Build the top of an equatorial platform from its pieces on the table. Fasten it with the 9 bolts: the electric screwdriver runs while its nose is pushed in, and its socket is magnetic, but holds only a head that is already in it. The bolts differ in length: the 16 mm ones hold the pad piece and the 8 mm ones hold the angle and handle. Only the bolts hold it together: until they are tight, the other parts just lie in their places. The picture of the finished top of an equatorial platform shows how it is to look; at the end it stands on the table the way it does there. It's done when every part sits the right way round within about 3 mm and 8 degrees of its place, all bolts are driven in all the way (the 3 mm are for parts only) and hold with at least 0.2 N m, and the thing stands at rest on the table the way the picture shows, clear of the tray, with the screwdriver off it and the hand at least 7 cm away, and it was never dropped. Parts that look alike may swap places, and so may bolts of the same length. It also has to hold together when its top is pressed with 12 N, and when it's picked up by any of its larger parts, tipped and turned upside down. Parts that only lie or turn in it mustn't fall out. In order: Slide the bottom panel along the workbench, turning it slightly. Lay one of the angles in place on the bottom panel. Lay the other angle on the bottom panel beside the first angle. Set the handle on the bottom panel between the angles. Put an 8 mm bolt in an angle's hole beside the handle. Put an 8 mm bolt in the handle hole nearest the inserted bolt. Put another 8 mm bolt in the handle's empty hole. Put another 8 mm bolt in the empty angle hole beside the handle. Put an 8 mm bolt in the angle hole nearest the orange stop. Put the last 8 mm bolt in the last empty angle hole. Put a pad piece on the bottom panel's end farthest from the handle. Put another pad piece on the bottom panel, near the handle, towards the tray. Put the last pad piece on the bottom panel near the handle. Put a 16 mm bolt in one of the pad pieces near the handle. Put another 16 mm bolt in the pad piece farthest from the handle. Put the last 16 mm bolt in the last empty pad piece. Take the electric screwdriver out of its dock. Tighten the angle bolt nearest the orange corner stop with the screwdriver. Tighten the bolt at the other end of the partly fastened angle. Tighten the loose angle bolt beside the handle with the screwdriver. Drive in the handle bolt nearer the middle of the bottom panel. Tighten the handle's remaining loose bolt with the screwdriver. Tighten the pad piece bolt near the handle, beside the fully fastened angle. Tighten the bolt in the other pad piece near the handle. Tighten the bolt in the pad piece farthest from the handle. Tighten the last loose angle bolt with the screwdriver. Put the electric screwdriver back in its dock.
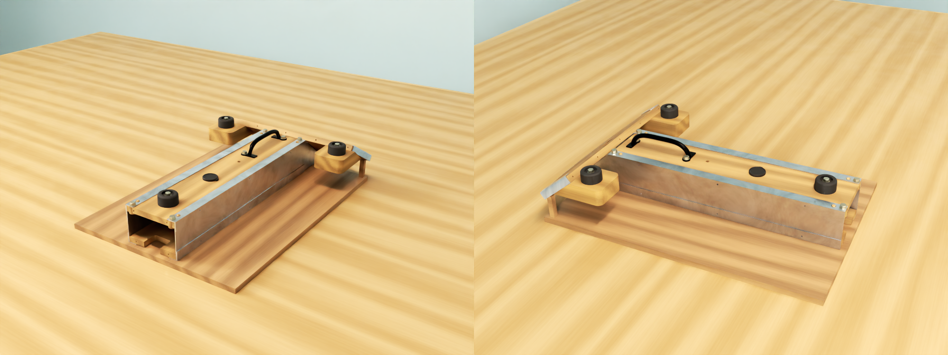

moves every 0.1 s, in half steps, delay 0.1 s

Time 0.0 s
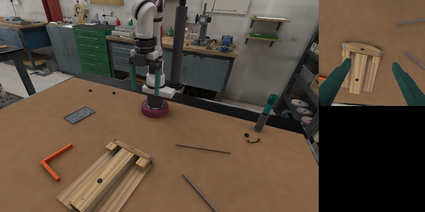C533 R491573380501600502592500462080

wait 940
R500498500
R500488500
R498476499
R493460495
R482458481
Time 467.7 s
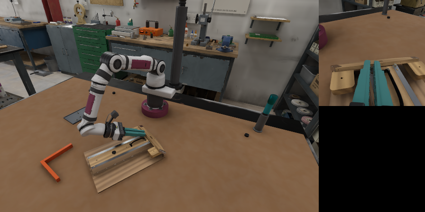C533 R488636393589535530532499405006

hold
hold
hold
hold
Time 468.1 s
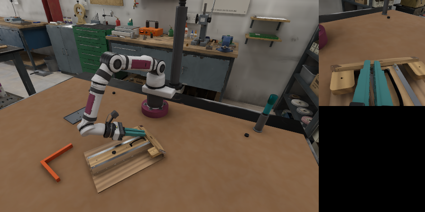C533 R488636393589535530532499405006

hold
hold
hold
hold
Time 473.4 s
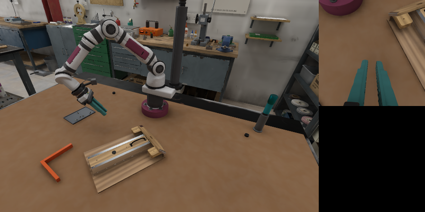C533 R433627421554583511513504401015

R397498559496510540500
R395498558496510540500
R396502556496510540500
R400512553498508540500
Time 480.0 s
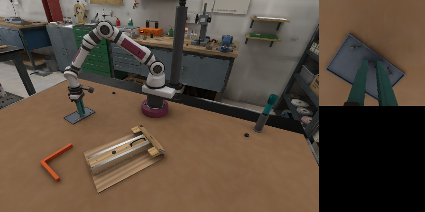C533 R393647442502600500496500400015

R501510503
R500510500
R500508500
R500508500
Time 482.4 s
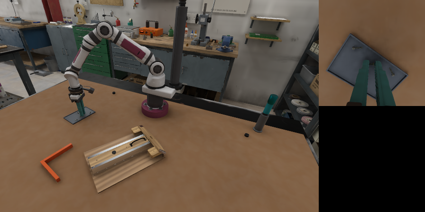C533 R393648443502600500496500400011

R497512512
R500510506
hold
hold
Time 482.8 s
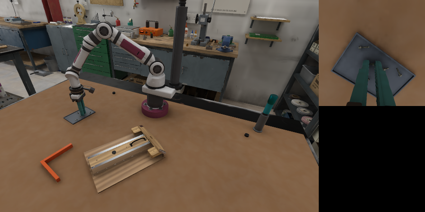C533 R392650446502600500496500400011

hold
hold
R500500500500500500505
hold
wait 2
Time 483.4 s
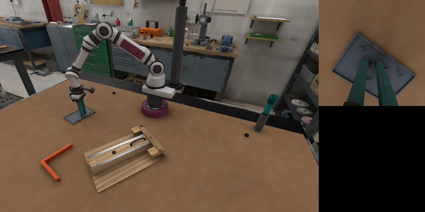C533 R392650446502600500496500400016

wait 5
R501494498
R501486498
R501488498
R500494500
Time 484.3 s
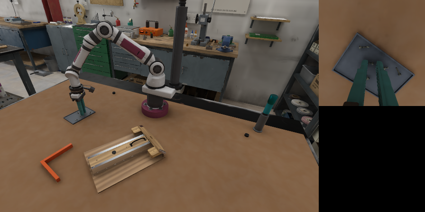C533 R392648446502600500496500400016

hold
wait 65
R500498500
R498492499500504500500
R498486499500510500500
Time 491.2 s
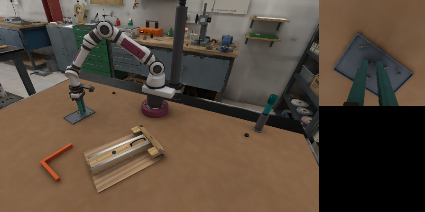C533 R392648446502600500496500400016

R500484500500522500500
R502484501500534500500
R499484502502548501500
R497482501502556501497
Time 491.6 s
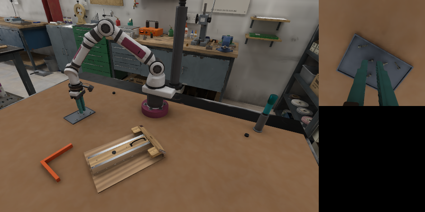C533 R392645446502600499481500402016

R498482499500562500500
R502482496499564502500
R503486493499566502500
R502496490500566500500
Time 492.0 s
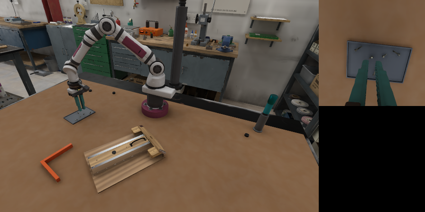C533 R391641446501600500441500419013

R501508492500566500500
R502516496502564501500
R501518498500560500500
R499518497499554502500
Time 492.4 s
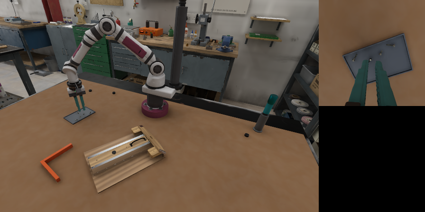C533 R391642446500600501411501455013

R501520498499542502500
R503520499500530500500
R502518501
R500516500
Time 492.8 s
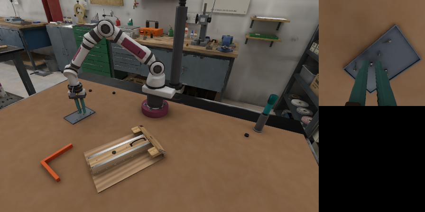C533 R392646446500600501401500485013

hold
R500502500
hold
hold
hold
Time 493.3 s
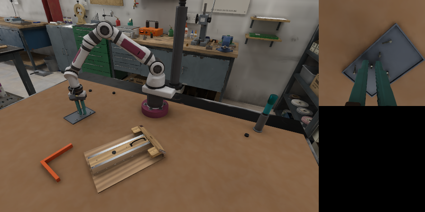C533 R392648446500600501401500486013

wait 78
R500502500
R500506500
R500510500
R500510500
R500508500
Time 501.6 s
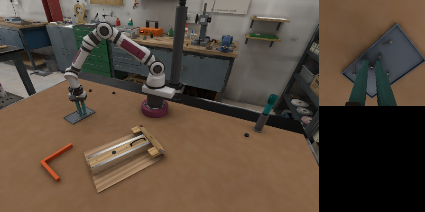C533 R392649446500600501401500486013

hold
hold
R500500500500500500495
hold
R500500500500500500495
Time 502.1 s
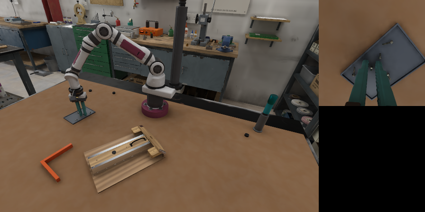C533 R392650446500600501401500486013

R502500501500500500497
hold
hold
hold
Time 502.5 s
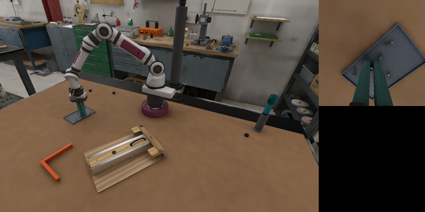C533 R392650446500600501401500486006

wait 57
R499496497
R499488497
R500476500
R502458501497500501500
R504442495493502501500
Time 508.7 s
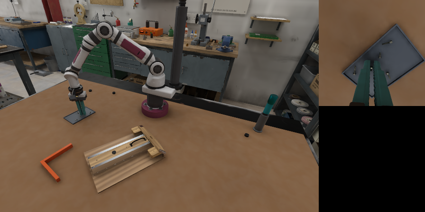C533 R392647446500600501401500486006

R510426480483504499500
R517424459472506499500
R529440430462506502500
R539460408456508501500
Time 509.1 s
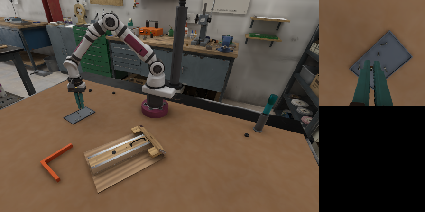C533 R394633442499599489401498489006

R544480401456508501500
R545490404457508499500
R543494412459508500500
R541494417461508499500
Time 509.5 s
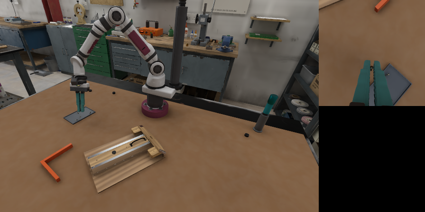C533 R403628423496592461400494495006

R542492420463508500500
R542492420463506500500
R540496419461506501500
R540498415459508500500
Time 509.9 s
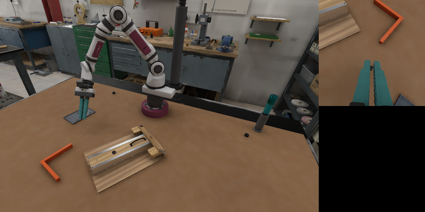C533 R411627406493579440400493503006

R543496407456508501500
R546494400456508501500
R550496397454510502500
R552498396454510502500
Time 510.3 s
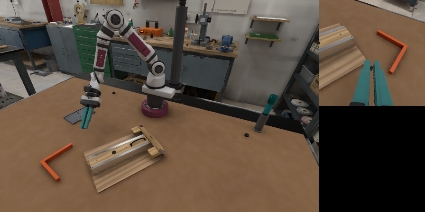C533 R420626386489559420401494510006

R548502401456508501500
R542510411463506500500
R534520434474506500500
R525528456485504500500
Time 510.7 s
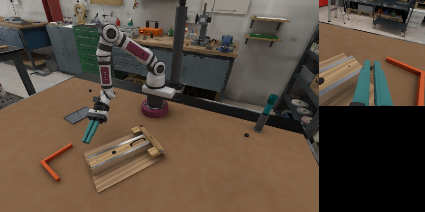C533 R430626366483533407402498517006

R514532478
R505530489497500501500
R499524493
R498516495
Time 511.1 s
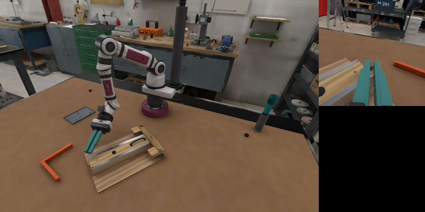C533 R433632360481527406402498519006

R498510495
R500508496
hold
hold
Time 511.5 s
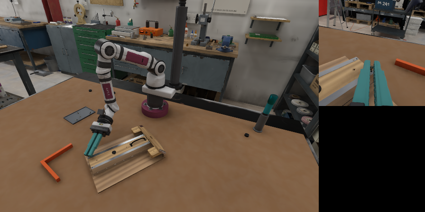C533 R432635359481527406402498519006

R500500500
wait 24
R498502499
R496504498
R498506499
R500506500
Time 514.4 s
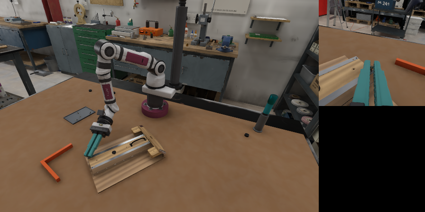C533 R432635358481527406402498519006

hold
hold
hold
hold
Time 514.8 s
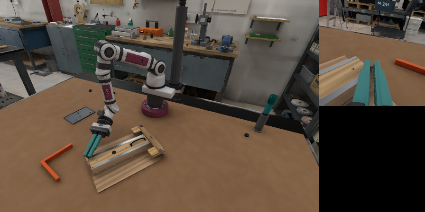C533 R432636358481526405402498519006

hold
hold
hold
hold
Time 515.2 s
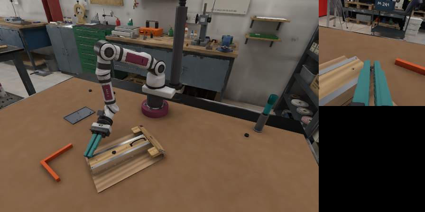C533 R432636358481526405402498519006

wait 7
R502502501
R504500502
hold
R499500502
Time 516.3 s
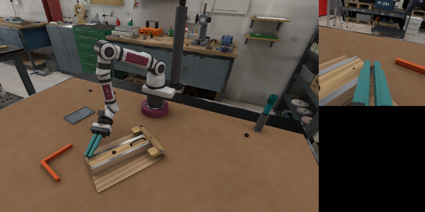C533 R432636359481527406402498519006

R499504502
hold
R500504500
hold
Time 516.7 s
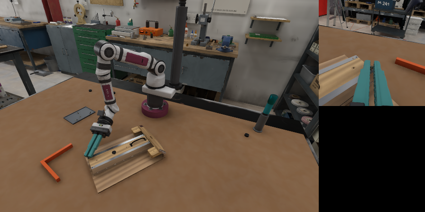C533 R432636359481527406402498519006

hold
hold
hold
hold
hold
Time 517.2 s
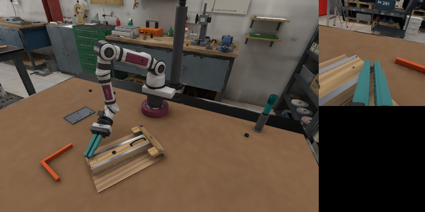C533 R432636359481527406402498519006

hold
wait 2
R500502500
hold
hold
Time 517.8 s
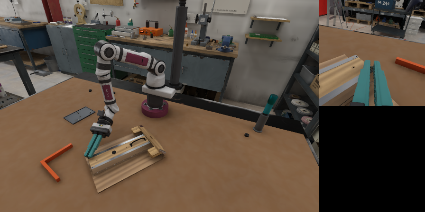C533 R432636359481527406402498519006

hold
hold
hold
hold
hold
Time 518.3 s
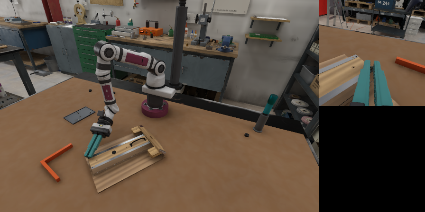C533 R432636359481527406402498519006

hold
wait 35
R500500500500500500505
R500500500500500500504
hold
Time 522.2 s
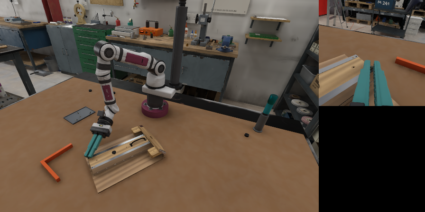C533 R432636359481527406402498519006

hold
hold
hold
hold
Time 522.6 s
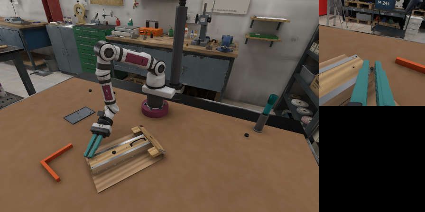C533 R432636359481527406402498519010

R502494501
R502484505
R501470509499498502500
R499454513500492504505
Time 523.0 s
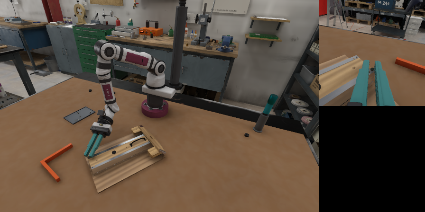C533 R432635359481527406402498519010

R490456528502482512500
R475470550503470523500
R464486565503460534497
R460494570503452540500
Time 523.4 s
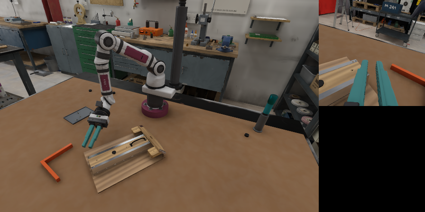C533 R430627365490527404401490508015

R461498568503448545500
R464500565504448547500
R466502561506448548500
R466502560505450550500
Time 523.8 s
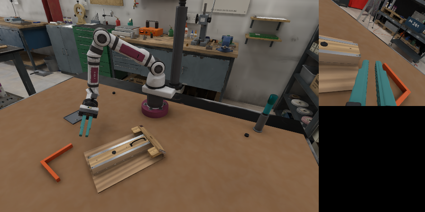C533 R423625377512528405409464478012

R466502561503450549500
R465502563502450551500
R467504562502450551500
R469504559502450551500
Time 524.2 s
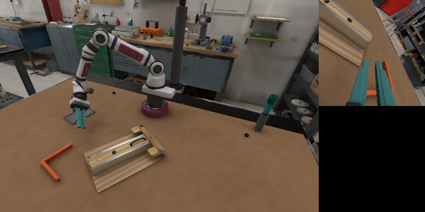C533 R416625390535540415445435447012

R469504559503450549500
R467502558503450549500
R467500558503450549500
R469500554503450549500
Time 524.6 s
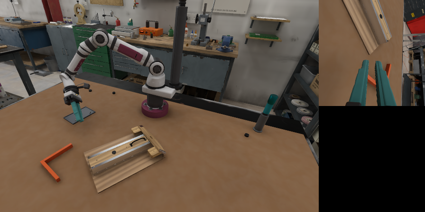C533 R410625402545555430492425435012

R470500555505448550500
R471500559506448548500
R470500561509448547500
R468502560509448547500
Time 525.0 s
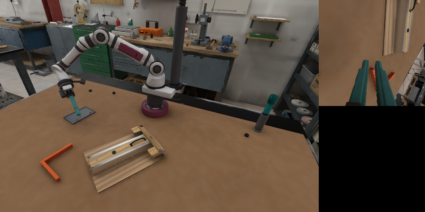C533 R405625414545573448540432439012

R469502559509446545500
R469502559511444546500
R467506558514444545500
R467512558515446543500
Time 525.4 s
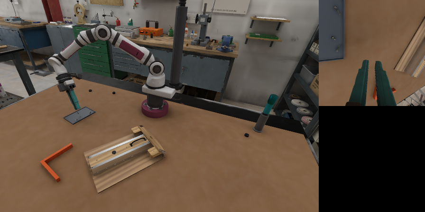C533 R399625426534588468579454459012

R470522555517444542500
R472532551520444541500
R479550539519448536500
R488568523518456529500
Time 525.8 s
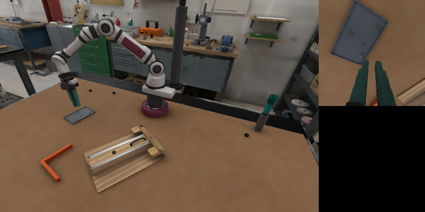C533 R394629437518597485597480486012

R494574508515468521500
R497562501508482512500
R500544500504492506500
R502528501
